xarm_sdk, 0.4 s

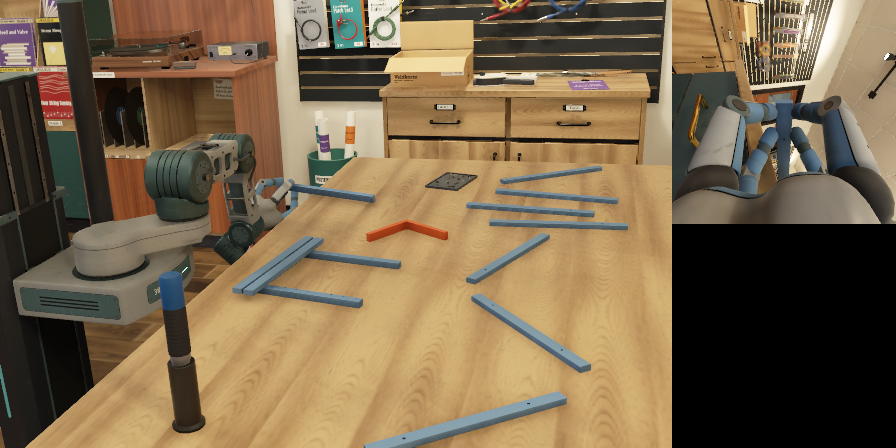R 194 665 778, 27 89 36, 60 -45 66, 29, tips 0 -24 157, 25 0 157, 0 24 157, -24 0 156. Base. Camera 1007 -1331 1400, -30 90 -32, 95 30 -5
arm.set_servo_cartesian([193.9, 664.9, 777.6, 61.1, -41.2, -177.0])
arm.set_gripper_position(154)
arm.move_thumb(0.0, -24.0, 156.5)
arm.move_index(24.7, 0.0, 157.0)
arm.move_middle(0.0, 24.1, 156.9)
arm.move_ring(-24.3, 0.0, 156.5)
base.move(0.0, 0.0, 0.0)

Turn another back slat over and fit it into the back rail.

arm.set_servo_cartesian([192.5, 664.9, 772.4, 46.3, -35.3, -167.4])
arm.set_gripper_position(75)
arm.move_thumb(0.0, -14.4, 152.5)
arm.move_index(8.7, 0.0, 149.0)
arm.move_middle(0.0, 8.8, 149.2)
arm.move_ring(-9.9, 0.0, 149.8)
base.move(-0.1, 0.0, 0.0)
